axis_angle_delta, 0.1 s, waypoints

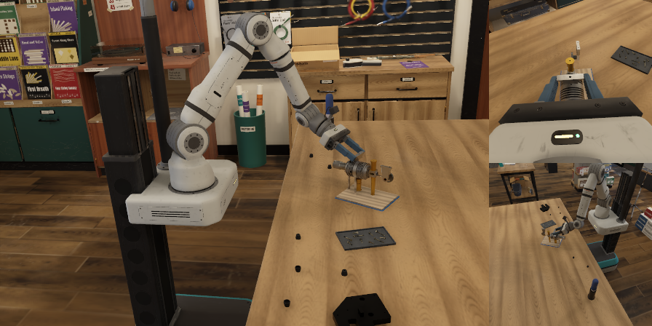R 586 179 141, 75 -43 -50, -49 -87 0, 51. Base. Camera 558 -1391 758, -21 90 -38, 98 20 -7

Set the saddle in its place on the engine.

position: 0.0 0.0 -0.6; rotation: -0.05 -0.86 -0.51 0.7; gripper: 4.1
base: 0.0 0.0 0.0
